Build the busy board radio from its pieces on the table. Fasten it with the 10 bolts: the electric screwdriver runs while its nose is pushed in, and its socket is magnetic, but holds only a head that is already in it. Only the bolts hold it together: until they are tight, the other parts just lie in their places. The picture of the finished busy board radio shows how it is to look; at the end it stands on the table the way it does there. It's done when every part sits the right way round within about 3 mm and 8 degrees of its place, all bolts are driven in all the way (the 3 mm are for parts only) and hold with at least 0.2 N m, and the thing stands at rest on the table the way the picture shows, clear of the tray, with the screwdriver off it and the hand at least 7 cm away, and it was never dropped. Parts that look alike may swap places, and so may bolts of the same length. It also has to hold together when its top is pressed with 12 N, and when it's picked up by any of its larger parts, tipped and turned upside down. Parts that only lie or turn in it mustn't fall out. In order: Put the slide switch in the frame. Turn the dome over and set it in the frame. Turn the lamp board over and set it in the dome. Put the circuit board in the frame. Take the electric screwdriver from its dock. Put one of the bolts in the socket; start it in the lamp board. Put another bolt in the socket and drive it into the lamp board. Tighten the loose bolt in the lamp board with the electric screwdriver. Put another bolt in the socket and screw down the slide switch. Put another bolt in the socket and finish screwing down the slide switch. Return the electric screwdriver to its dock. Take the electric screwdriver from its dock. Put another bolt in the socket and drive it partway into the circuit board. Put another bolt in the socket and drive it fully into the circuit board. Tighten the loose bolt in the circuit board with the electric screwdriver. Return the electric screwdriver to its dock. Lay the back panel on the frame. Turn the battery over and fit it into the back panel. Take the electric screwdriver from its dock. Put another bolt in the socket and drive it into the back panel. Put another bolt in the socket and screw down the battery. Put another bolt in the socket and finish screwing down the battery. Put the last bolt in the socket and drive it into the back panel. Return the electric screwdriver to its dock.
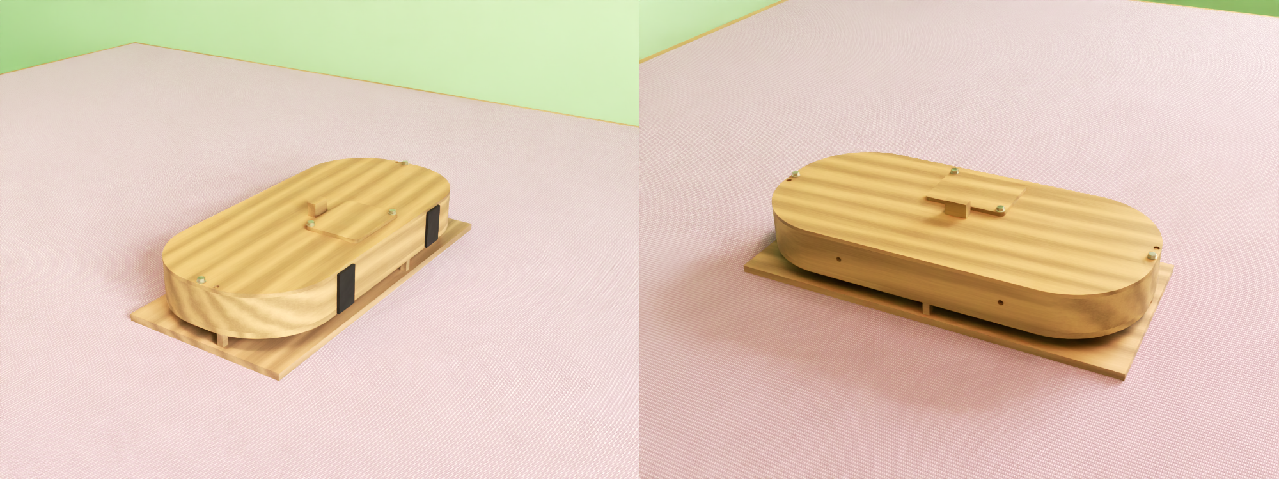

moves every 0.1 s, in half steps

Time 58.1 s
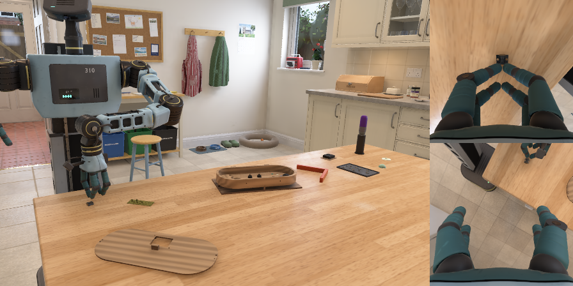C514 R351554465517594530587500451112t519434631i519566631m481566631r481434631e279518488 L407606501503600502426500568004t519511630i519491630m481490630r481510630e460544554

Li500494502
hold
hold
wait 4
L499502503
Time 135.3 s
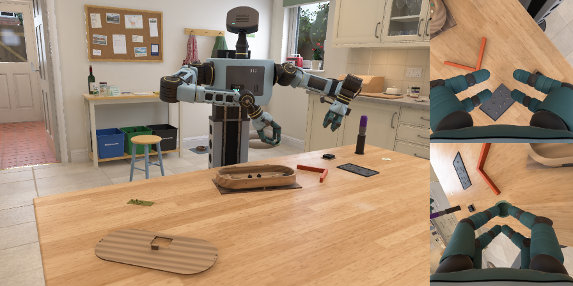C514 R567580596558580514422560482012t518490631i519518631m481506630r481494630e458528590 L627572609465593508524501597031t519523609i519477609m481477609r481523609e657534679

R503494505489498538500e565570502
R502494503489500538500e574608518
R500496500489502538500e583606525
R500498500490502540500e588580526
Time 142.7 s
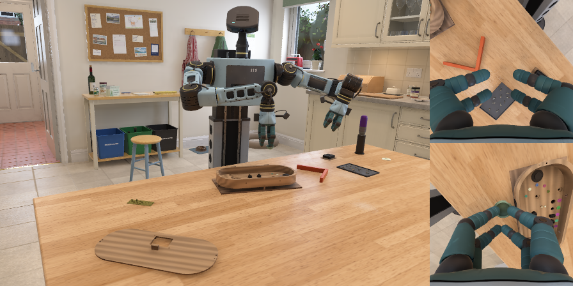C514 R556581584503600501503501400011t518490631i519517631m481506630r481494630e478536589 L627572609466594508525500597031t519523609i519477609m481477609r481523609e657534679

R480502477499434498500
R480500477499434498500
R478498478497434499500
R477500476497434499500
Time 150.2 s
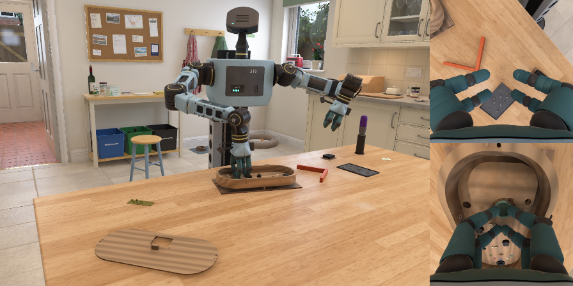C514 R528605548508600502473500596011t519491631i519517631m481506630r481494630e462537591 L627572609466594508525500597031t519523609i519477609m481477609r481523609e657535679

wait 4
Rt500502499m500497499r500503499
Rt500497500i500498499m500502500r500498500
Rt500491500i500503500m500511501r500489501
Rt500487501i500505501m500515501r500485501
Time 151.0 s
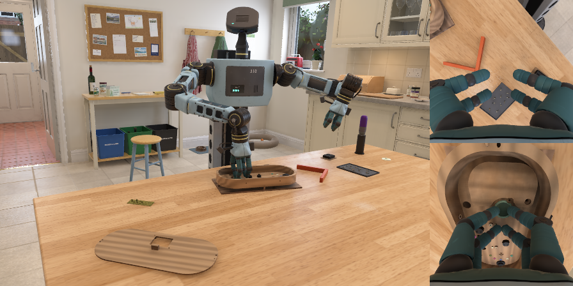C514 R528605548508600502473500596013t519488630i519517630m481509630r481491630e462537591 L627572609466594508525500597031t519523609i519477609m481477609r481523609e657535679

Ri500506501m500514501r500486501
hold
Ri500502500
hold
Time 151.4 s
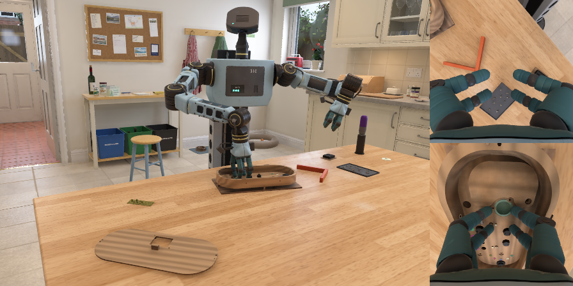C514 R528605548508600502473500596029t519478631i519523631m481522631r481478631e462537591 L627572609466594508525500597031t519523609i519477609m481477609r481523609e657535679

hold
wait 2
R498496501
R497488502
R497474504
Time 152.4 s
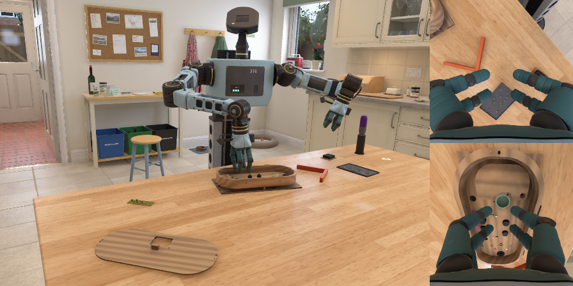C514 R528595548508600501473501596029t519478631i519523631m481523631r481477631e460533590 L627572609466594508525500597031t519523609i519477609m481477609r481523609e657535679

R501452502
R501474502
hold
hold
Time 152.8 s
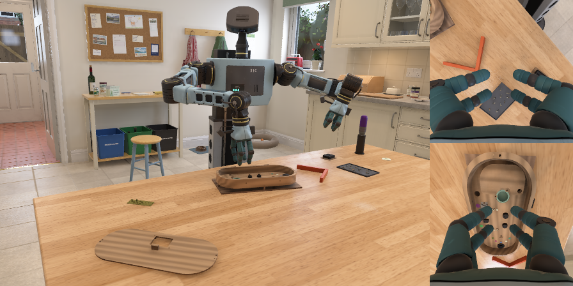C514 R528589548508600502473500596029t519478631i519523631m481523631r481477631e459530590 L627572609466594508525500597031t519523609i519477609m481477609r481523609e657534679

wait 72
R498498501
R497490502 L498492501
R497480502 L498484501
R497460502 L500466500
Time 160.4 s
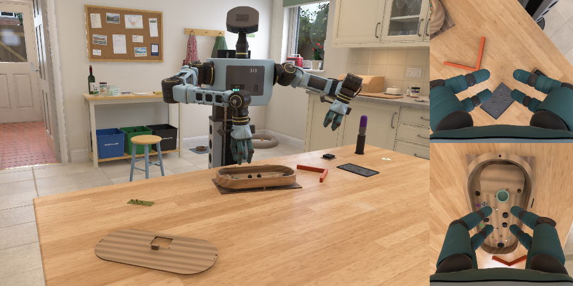C514 R528588548508600502473500596029t519478631i519523631m481523631r481477631e459530590 L627571609466594508525500597031t519523609i519477609m481477609r481523609e657534679

R496442500 L498450501
R497420502 L498440501
R497404504 L498436501e501484481
R500394504 L498446501
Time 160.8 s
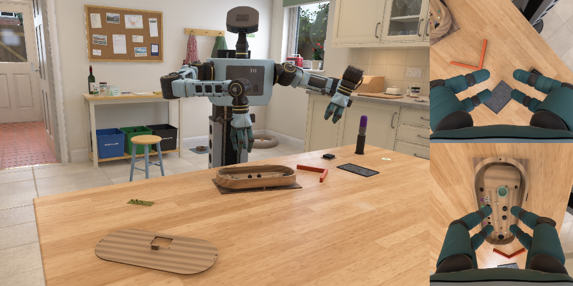C514 R527576548508600502473501596029t519478631i519523631m481523631r481477631e458525589 L627562609466594508525500597031t519523609i519477609m481477609r481523609e658532677

R501390502 L500462500e502482487
R501400502 L498480501
R500414500
R498438501
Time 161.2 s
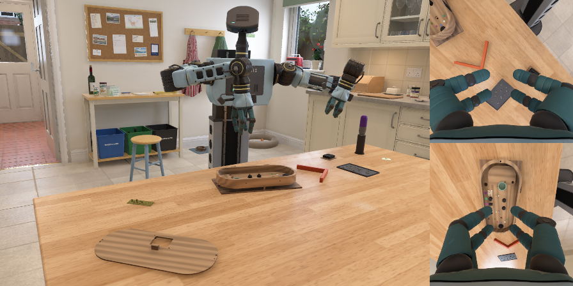C514 R528560548508600502473501596029t519478631i519523631m481523631r481477631e460519588 L627557609466594508525500597031t519523609i519477609m481477609r481523609e658530676

R499458503
R500476504
hold
hold
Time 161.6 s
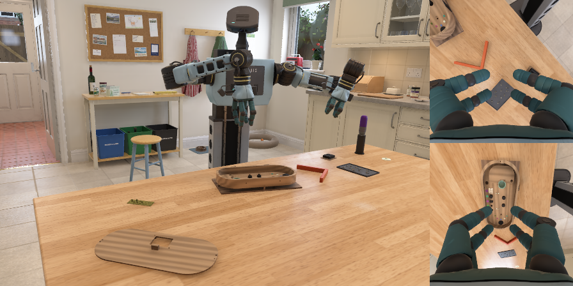C514 R528553548508600502473500596029t519478631i519523631m481523631r481477631e461516588 L627557609466594508525500597031t519523609i519477609m481477609r481523609e658530676

hold
hold
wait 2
B498505500
B495515500
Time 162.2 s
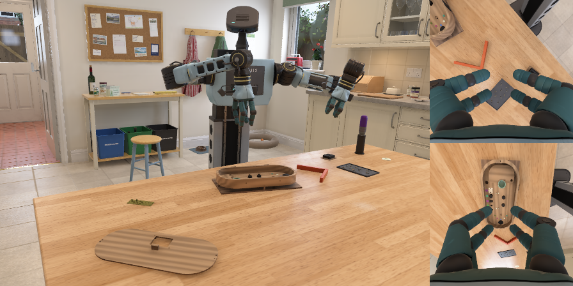C514 R528553548508600502473500596029t519478631i519523631m481523631r481477631e461516588 L627557609466594509525500597031t519523609i519477609m481477609r481523609e658530676

B492527500
B489537501
R508496507 B485547501
B483555501
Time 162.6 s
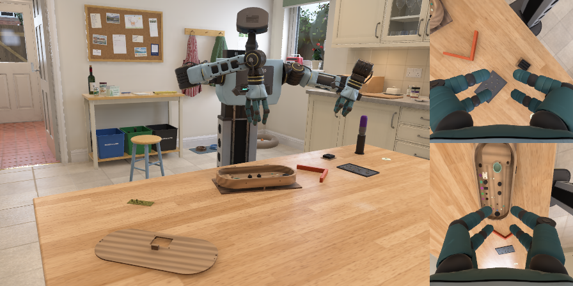C514 R543553558508600502473500596029t519478631i519523631m481523631r481477631e474516596 L642557619466594508524500597031t519523609i519477609m481477609r481523609e671530685

B481560501
B480563501
B480564501
B481562501
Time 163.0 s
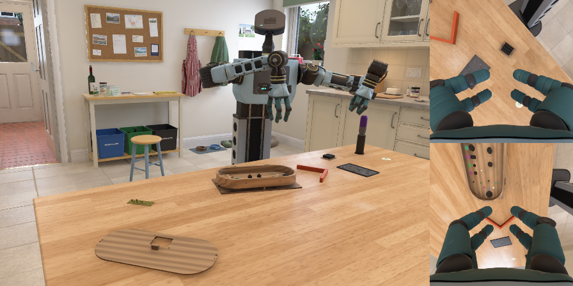C514 R567553573508600502473500596029t519478631i519523631m481523631r481477631e497516610 L666557634466594508524500597031t519523609i519477609m481477609r481523609e694530699

B482558501
B484552501
B486545501
B489535501
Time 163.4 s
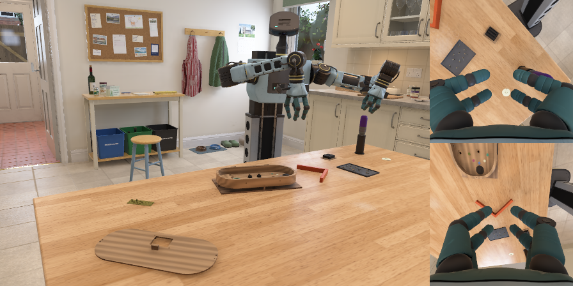C514 R586553585507600502472500596029t519478631i519523631m481523631r481477631e516516623 L685557646466594508524500597031t519523609i519477609m481477609r481523609e713530712

B492524500
B496512500
hold
hold
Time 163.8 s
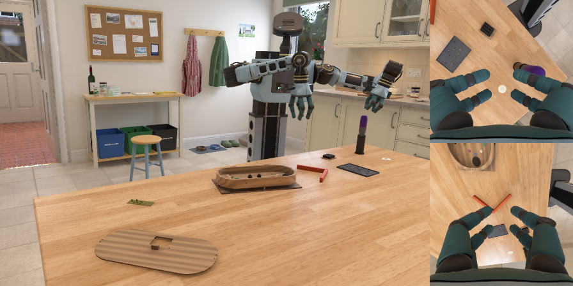C514 R590553587508600502472500596029t519478631i519523631m481523631r481477631e522516626 L688557649466594508524500597031t519523609i519477609m481477609r481523609e719530716

hold
hold
hold
hold
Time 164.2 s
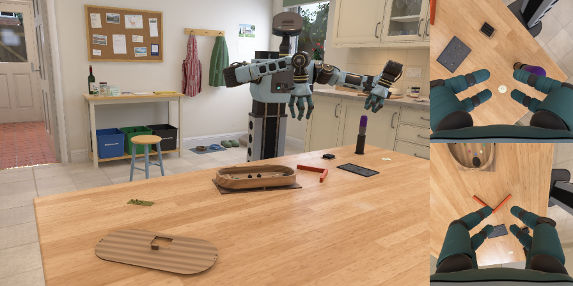C514 R590553587508600502472500596029t519478631i519523631m481523631r481477631e522516626 L688557649466594508524500597031t519523609i519477609m481477609r481523609e719530716

hold
hold
hold
hold
hold
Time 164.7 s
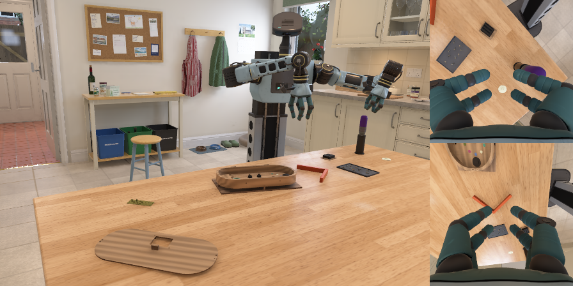C514 R589553587508600502472500596029t519478631i519523631m481523631r481477631e522516626 L688557649466594508524500597031t519523609i519477609m481477609r481523609e719530716

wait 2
L498494501
L498488501
L497482504e503488496
L497478504
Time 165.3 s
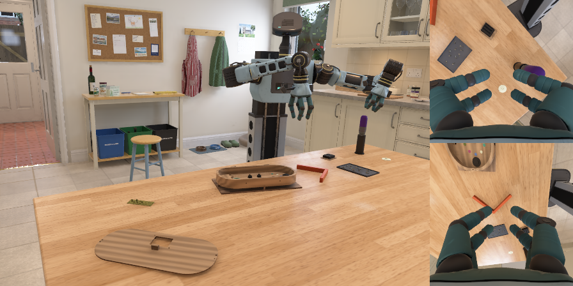C514 R589553587508600502472500596029t519478631i519523631m481523631r481477631e522516626 L688555649466594508524500597031t519523609i519477609m481477609r481523609e719529715

L497476504
L499478503
L498484501
hold
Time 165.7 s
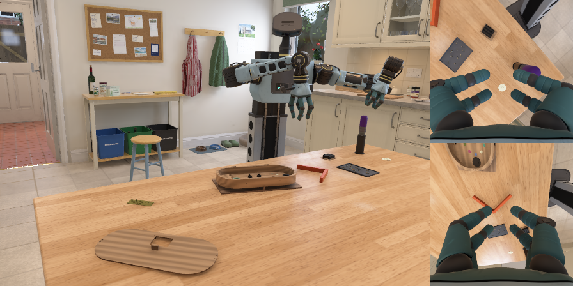C514 R589553587508600502472500596029t519478631i519523631m481523631r481477631e522517626 L688552649466594508524500597031t519523609i519477609m481477609r481523609e719528715

L497496502
hold
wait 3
Lt500505507i500495507m500495507r500505507
Lt500517517i500482518m500482518r500519518
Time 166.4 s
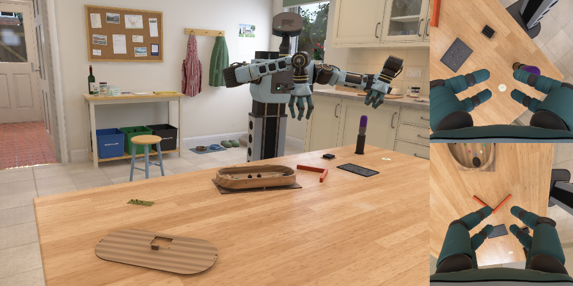C514 R589553587508600502472500596029t519478631i519523631m481523631r481477631e522517626 L688552649466594508524500597032t519524610i519476610m481476610r481524610e719528715

Lt500531521i500467522m500466522r500534522
Lt500535515i500466517m500466517r500534517
Lt500524507i500472507m500471507r500528507
Lt500512501i500484501
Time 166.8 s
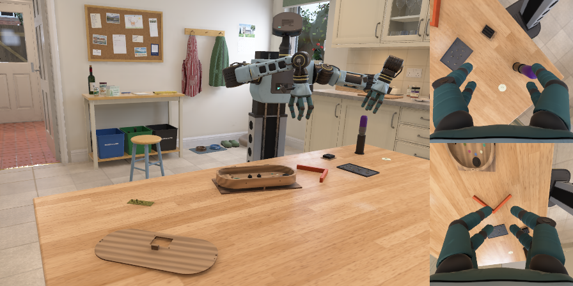C514 R589553587508600502472500596029t519478631i519523631m481523631r481477631e522517626 L688552649466594508524500597103t519561632i519442632m481441632r481559632e719528715

Lt500505499
Lt500503499
hold
L501502502t500489500i500511500m500511500r500490500
L507510501499500498500t500487500i500512500m500512500r500488500
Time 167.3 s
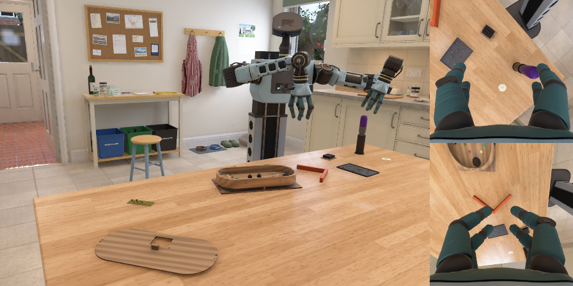C514 R589553587508600502472500596029t519478631i519523631m481523631r481477631e522517626 L688552649466594508524500597112t519564631i519435631m481435632r481564632e719528715

L520522498499500494500t500488500i500511500
L532540491497500490500t500489499i500510499m500510499r500490499
L546558488498500488500t500488500i500511500m500510500r500490500
L563574485496500484500t500488500i500511500m500511500r500489500
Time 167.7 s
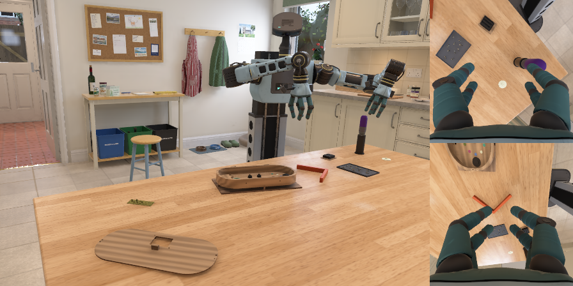C514 R589553587508600502472500596029t519478631i519523631m481523631r481477631e522517626 L692556648469595507524500597085t519549631i519448631m481447631r481552631e719528716

L574586484495500482500t500487500i500512500m500511500r500489500
L580590483493500479500t500488500i500511500m500511500r500489500
L578592484494500478500t500488500i500511500m500511500r500489500
L578592484494500478500t500488500i500512500m500511500r500489500
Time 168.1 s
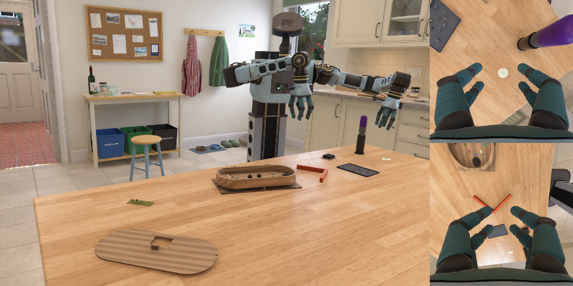C514 R589553587508600502472500596029t519478631i519523631m481523631r481477631e522517626 L707573644480598505524500597054t519532631i519462631m481461631r481538631e719531718

L576592485494500478500t500488500i500512500m500512500r500488500e495512496
L576592485494500478500t500489500i500512500m500512500r500488500
L575586486493500479500t500495500i500512500m500512500r500487500
L568578487494500481500t500498499i500504499m500505499r500496499
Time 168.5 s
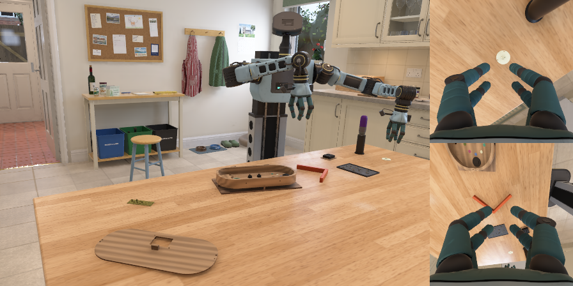C514 R589553587508600502472500596029t519478631i519523631m481523631r481477631e522516626 L720589641491600502524500597028t519520631i519475631m481474632r481525632e718533717

L556564489496500484500t500488496i500518494m500518494r500482494
L539546492496500489500t500477490i500532485m500532485r500468485
L523528496497500490500t500470484i500541474m500542474r500458474
Lt500508504i500493504m500494504r500506504
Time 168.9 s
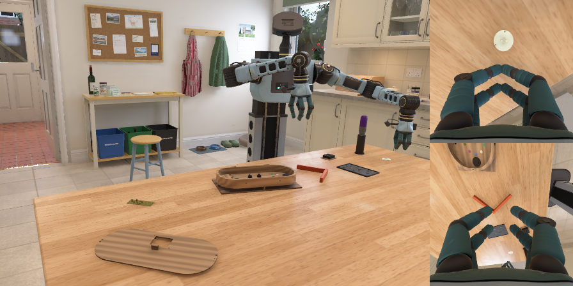C514 R590553587508600502472500596029t519478631i519523631m481523631r481477631e522516626 L728598640497600501524500597000t519506626i519494625m481494625r481506625e717536715

L503502501498500497500r500513506
L498498501t500512505
Lm500492503
hold
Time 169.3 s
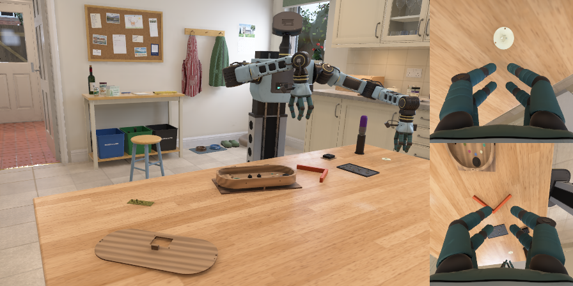C514 R589553587508600502472500596029t519478631i519523631m481523631r481477631e522516626 L729599639499600500524500597018t519517631i519483631m481483631r481516630e717536715

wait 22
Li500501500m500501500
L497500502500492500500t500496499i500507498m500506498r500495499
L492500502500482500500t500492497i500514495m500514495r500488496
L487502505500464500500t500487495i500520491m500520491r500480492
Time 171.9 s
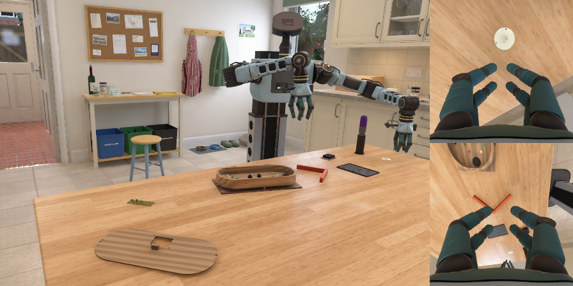C514 R589553587508600502472500596029t519478631i519523631m481523631r481477631e522516626 L729599639499600500522500598015t519516631i519485631m481484630r481516630e717536715

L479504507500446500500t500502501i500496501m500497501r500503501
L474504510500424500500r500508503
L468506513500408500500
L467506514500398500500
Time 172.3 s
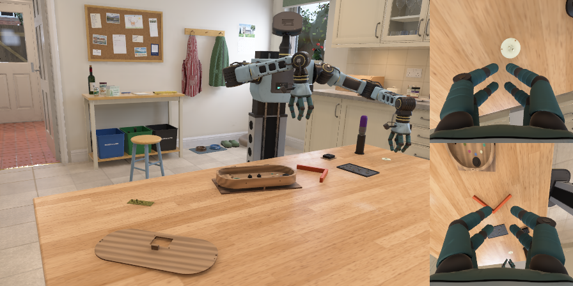C514 R589553587508600502472500596029t519478631i519523631m481523631r481477631e522516626 L725600641500600500481500598013t519516631i519486630m481486630r481514630e717537717

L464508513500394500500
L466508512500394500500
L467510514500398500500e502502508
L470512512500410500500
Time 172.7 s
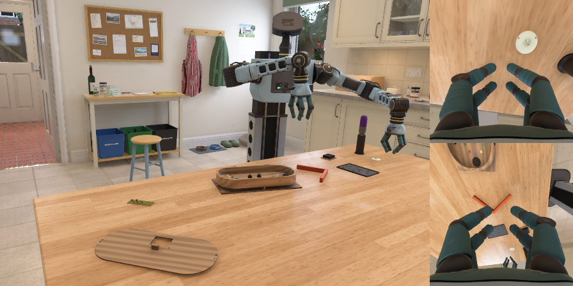C514 R589553587508600502472500596029t519478631i519523631m481523631r481477631e522516626 L720602643500600500432501573016t519516631i519484631m481484631r481516631e717538719

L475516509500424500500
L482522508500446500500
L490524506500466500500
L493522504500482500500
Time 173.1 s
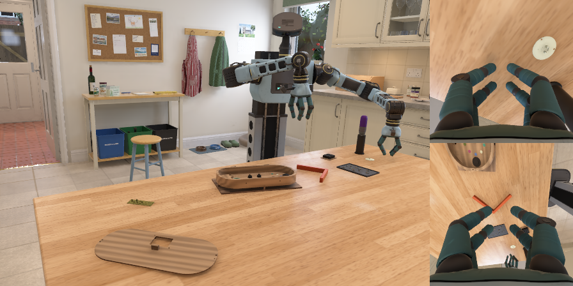C514 R589553587508600502472500596029t519478631i519523631m481523631r481477631e522517626 L716605644501600500407501537017t519516631i519484631m481484631r481516631e717539720

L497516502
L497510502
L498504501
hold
